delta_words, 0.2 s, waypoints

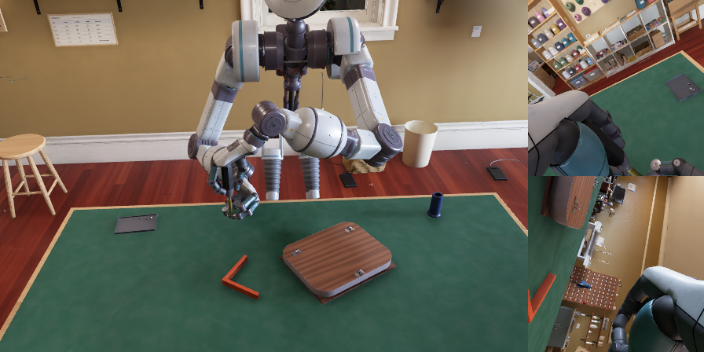R -130 863 1127, -53 18 -83, 79 -25 -56, 0, tips 24 50 133, 28 65 135, 9 54 83. L -125 748 1130, -3 100 -1, 96 4 28, 23, tips 22 -38 153, 34 -81 154, 9 -81 154. Base. Camera 1795, -1 53 85, 100 3 0

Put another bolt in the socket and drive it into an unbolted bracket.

R right 0 tipaway 0t501504498i501497498m500501498 L left 2 up 15 near 1 close 14t502474491i498514496m499513495 B500500500
